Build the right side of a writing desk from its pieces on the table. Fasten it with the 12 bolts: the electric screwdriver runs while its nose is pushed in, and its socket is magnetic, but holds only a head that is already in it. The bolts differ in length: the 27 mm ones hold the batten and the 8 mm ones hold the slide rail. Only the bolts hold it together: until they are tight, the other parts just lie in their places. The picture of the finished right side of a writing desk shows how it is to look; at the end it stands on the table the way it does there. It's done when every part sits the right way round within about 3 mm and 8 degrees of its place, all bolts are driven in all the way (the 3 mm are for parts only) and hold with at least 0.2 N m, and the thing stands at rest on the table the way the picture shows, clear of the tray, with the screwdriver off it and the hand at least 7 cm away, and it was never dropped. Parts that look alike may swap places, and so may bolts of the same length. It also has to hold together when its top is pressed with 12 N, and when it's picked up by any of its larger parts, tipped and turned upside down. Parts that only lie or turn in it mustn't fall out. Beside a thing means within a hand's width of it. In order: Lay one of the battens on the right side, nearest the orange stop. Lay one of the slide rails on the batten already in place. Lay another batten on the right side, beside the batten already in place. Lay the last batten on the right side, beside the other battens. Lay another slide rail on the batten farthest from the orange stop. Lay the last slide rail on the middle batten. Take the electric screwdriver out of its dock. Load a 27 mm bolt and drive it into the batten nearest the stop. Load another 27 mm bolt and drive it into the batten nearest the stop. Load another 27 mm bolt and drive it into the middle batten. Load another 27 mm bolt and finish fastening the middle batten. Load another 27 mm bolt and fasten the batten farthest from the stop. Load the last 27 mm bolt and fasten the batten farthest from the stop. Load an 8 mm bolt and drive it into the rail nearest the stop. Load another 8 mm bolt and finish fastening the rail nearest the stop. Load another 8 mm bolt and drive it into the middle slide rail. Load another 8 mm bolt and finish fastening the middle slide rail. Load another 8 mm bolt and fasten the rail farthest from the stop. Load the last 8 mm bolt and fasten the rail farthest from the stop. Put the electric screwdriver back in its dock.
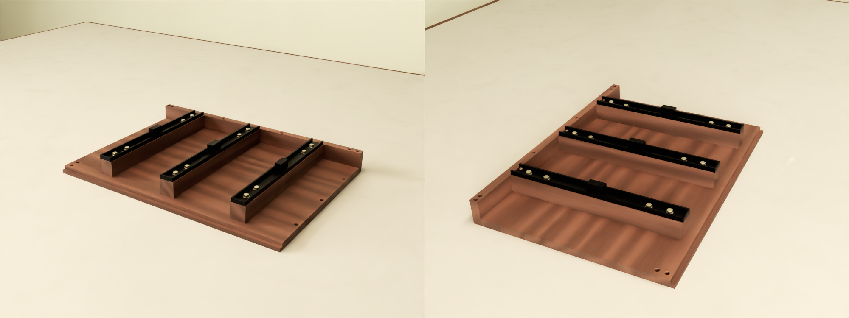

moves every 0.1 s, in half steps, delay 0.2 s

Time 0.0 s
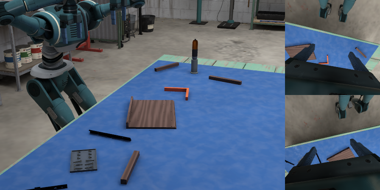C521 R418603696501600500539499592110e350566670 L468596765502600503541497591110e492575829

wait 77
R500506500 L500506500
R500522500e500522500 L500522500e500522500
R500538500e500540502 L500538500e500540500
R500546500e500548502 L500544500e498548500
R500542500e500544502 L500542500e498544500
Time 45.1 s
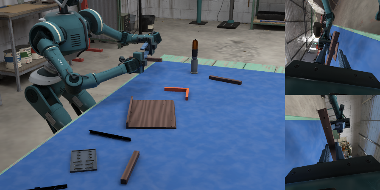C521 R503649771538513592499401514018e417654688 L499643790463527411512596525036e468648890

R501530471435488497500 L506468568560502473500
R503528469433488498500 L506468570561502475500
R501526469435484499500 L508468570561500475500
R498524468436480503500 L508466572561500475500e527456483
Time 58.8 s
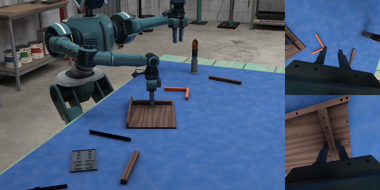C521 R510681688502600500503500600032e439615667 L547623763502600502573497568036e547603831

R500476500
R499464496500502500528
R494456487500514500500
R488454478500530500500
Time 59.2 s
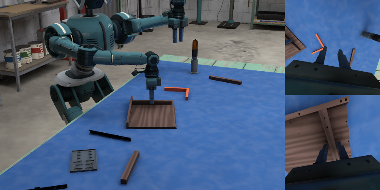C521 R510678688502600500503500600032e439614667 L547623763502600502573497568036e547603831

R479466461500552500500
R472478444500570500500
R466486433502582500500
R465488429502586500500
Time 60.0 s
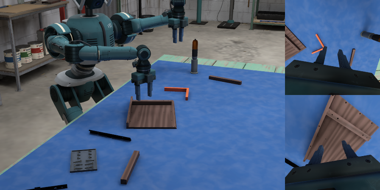C521 R501666668502600499580499560060e425608659 L547623763502600502573497568036e547603831

R463486427500588500500e467488487
R463486425502590500500
R463488427502588500500
R463490427500590502500
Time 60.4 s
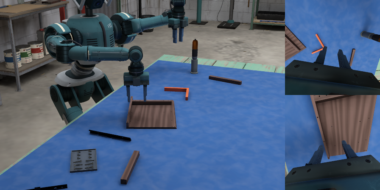C521 R493663651501600498600499496060e417606655 L547623763502600502573497568036e547603831

R463488427500590502500
R463486425500590500500
R465486427498588500500
R465486427498588500500
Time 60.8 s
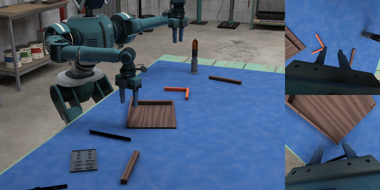C521 R485660634499600500574501433060e411605654 L547623763502600502573497568036e547603831

R465486425500590500500
R465488427500586500500
R468492434500578500500
R477498447500566500500
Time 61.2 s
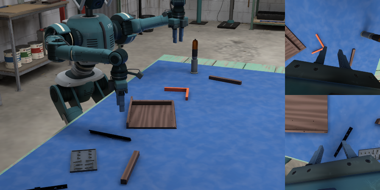C521 R476657617499600501515501401060e410604653 L547623763503600502573497568036e547603831

R484506464498546500500
R490510479498524502500
R498510490500510500500
R502508498500502500500
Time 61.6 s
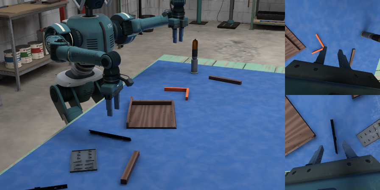C521 R470656605499600502465501406060e412605654 L547623763503600502573497568036e547603831

hold
hold
hold
hold
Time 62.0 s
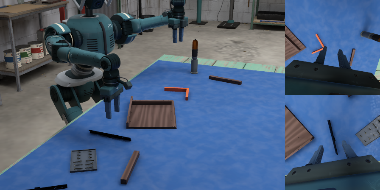C521 R470658604499600502461501408060e414606654 L547623763503600502573497568036e547603831

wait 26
R500500500500500500463
R502508500
R504520497
R508540497
R513560496
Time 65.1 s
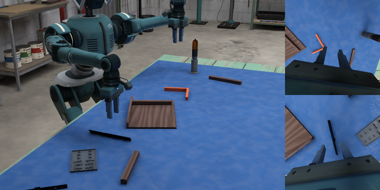C521 R470659604499600502462501408042e414606654 L547623763503600502573497568036e547603831

R515568495498500500500
R513564494
R508548497
R504530499
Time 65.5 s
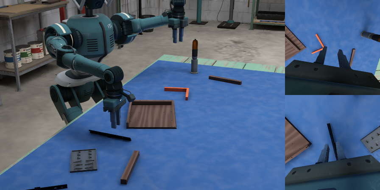C521 R473672603498600501462501408023e418612655 L547623763502600502573497568036e547603831

R502512498
hold
hold
hold
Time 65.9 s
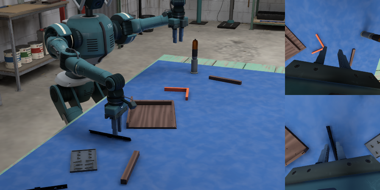C521 R474678602499600501461500408023e421616657 L547623763503600502573497568036e547603831

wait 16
R500504500502502498500
R500510500504502497500
R500516500506500497500
R502518502506500497500
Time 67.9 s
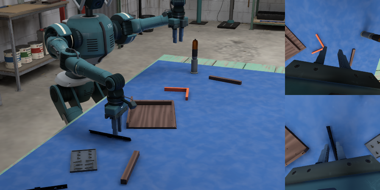C521 R474678602499600501461501408023e421616657 L547623763502600502573497568036e547603831

R500518502504500499500
R500516500502500500500
R502512500
R500508500
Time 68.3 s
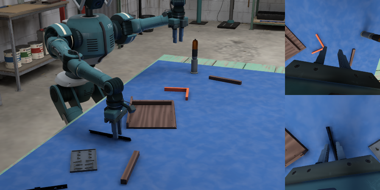C521 R474682603501600505461505408023e424619658 L547623763503600502573497568036e547603831

R500504500
hold
hold
R500500500500500500477
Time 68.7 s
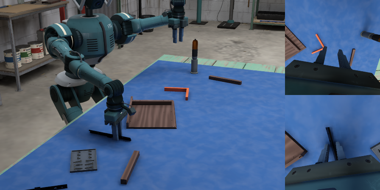C521 R474683603501600505461505408023e425620659 L547623763503600502573497568036e547603831

hold
hold
hold
hold
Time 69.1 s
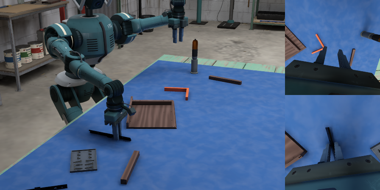C521 R474683603501600505461505408010e426620659 L547623763502600502573497568036e547603831

hold
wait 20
L500500500500500500504
R500496500 L494500491498500502500
R500488500 L488500480497502505500e502492489
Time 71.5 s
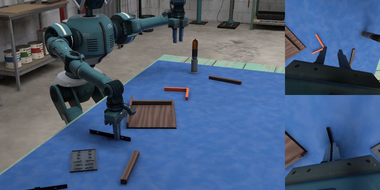C521 R474683603501600505461505408004e426620659 L547623763502600502573497568036e547603831

R500474500 L477500461494506511500e505482481
R498462498 L464498443491506516500
R499454504500494498500 L453498427489508520500
R500450514499486496500 L449496416488510522500
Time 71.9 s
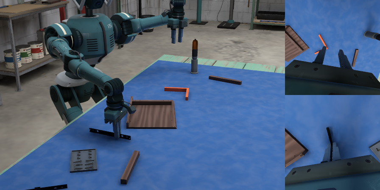C521 R474681603501600505461505408004e425618659 L544623759498600499575502566040e548601829

R504448532501472492500 L448494414486510525500e510494439
R507448552500454488500 L449498418488510524500
R507452566499440482500 L451498415486510523500
R507456576501432480500 L451498415486508523500
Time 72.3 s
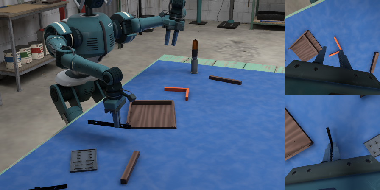C521 R474670606504600505472506404004e415611654 L533622741481598491577520560040e551600816

R506456582498426478500 L450496413486508523500
R509452588496424476500e442486496 L448494412484510525500e497508436
R510450590494426477500 L448494410482510523500
R508450590490426475500 L450494411481508522500
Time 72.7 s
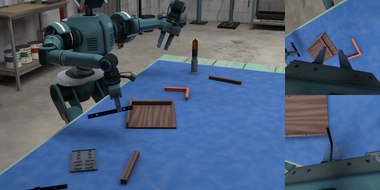C521 R476660622516599507523503403004e398608651 L522621722463591484576540552040e551601801

R508450592487426474500 L450494411482506523500
R508450592485426472500 L450494413482506523500
R511452587483428473500 L451494415483508521500
R513452585481428471500 L448494414481508522500
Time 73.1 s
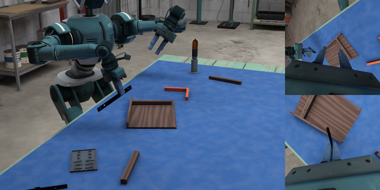C521 R478648643529595511571487430004e388606651 L510620702446580476570559541040e549605786

R510454581477430472500 L454494421483506521500
R507452584474432470500e484492503 L461494430485504519500
R506454582476438470500 L473492450488504512500
R507456576477442472500 L487490472491502508500
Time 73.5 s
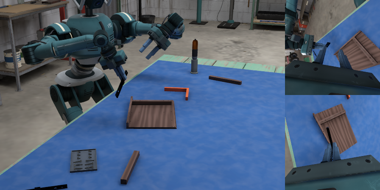C521 R480638662542590516590461480004e383606651 L500618684432567470560574528040e544610771

R506466560482454479500 L498492490
R505478542487470486500 L504496499498500502500
R504488524495484493500
hold
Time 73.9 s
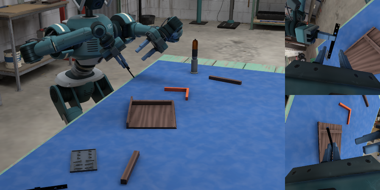C521 R481629679552583521579444526004e382605651 L496616677427560468556580523040e540612765

hold
R500500498500500500500
hold
hold
hold
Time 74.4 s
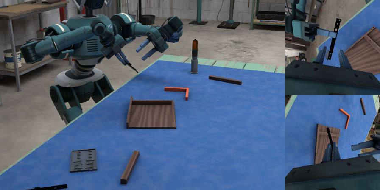C521 R482627682553582523575442533004e383605651 L496616677426559468555580522040e540612765

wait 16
L498502498502500500486
L491506495
L482514491
L472524489502500498500
L468526489
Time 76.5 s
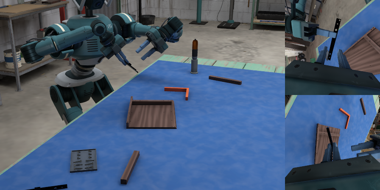C521 R482627682553582522575442533004e383605651 L496617677426560468555580523030e540612765

L472522491502500498500
L476520490
L480516491
L484512493
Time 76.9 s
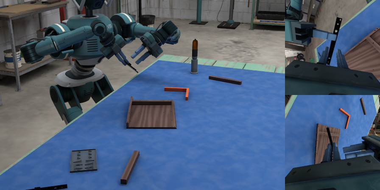C521 R482627682553582523575443533004e383605651 L489622674427561469556579524026e538614763

L489508494
L493506497
L498502498
hold
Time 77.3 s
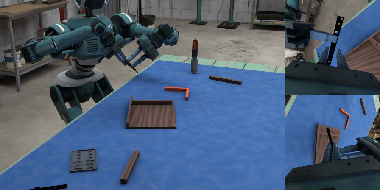C521 R482627682553582523575442533004e383605651 L486625673427561469557579524026e537615761

L500498500500500500474
hold
L500500500
hold
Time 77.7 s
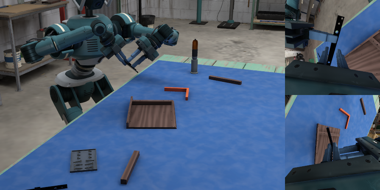C521 R482627682553582523575442533004e383605651 L485625672427562469557579524025e537616761

hold
hold
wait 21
R500500500498500500518
hold
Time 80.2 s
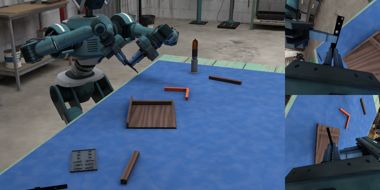C521 R482627682553582522575443533004e383605651 L485625672427562469557579524007e537616761

hold
hold
hold
hold
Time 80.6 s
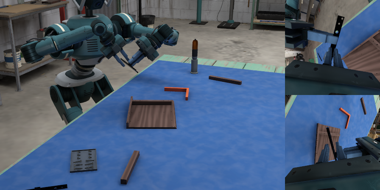C521 R482627682553582522575443533022e383604651 L485625672427562469557579524007e537616761

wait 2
R500498502
R494492499
R487482496
R478472490 L500500500502498502500
R469464485500500502500 L500502500506496501500
R453468478497500509500 L504508501517486503500
